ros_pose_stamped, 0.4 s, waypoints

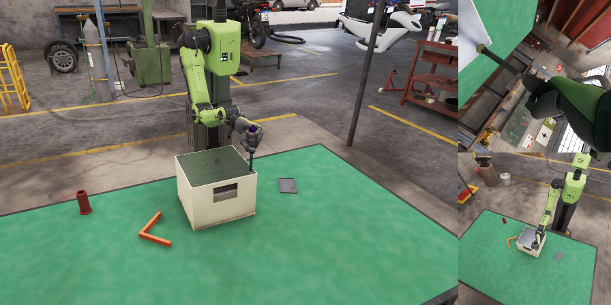R 726 -230 344, 78 -62 -6, 62 78 -4, 0, tips 35 64 102, 20 38 67, 6 37 67, -9 34 61. Base. Camera 1509 -718 846, -77 41 -49, 46 89 1
pose: {position: {x: 0.7260, y: -0.2302, z: 0.3441}, orientation: {x: 0.225, y: 0.692, z: -0.241, w: 0.642}}
gripper: {position: 0.0000}
thumb: {thumb_x: 0.0352, thumb_y: 0.0639, thumb_z: 0.1024}
index: {index_x: 0.0204, index_y: 0.0378, index_z: 0.0671}
middle: {middle_x: 0.0061, middle_y: 0.0367, middle_z: 0.0669}
ring: {ring_x: -0.0095, ring_y: 0.0338, ring_z: 0.0612}
base: {forward: 0.0000, left: 0.0000, turn_left: 0.000}

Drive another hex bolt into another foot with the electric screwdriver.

pose: {position: {x: 0.7282, y: -0.2317, z: 0.3380}, orientation: {x: 0.226, y: 0.693, z: -0.241, w: 0.641}}
thumb: {thumb_x: 0.0341, thumb_y: 0.0649, thumb_z: 0.1017}
index: {index_x: 0.0210, index_y: 0.0468, index_z: 0.0571}
middle: {middle_x: 0.0051, middle_y: 0.0447, middle_z: 0.0619}
ring: {ring_x: -0.0095, ring_y: 0.0429, ring_z: 0.0533}
